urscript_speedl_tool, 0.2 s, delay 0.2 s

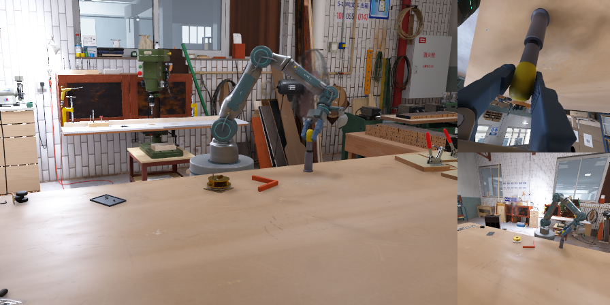R 397 369 2007, -37 77 -53, 82 0 -58, 34. Base. Camera 534, 0 22 98, 100 -1 0

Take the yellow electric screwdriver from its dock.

speedl(in_tool([-0.074, 0.005, -0.085, 0.00, 0.00, 0.00]), a=5)
rq_move(255)
set_base([0.000, 0.000, 0.00])
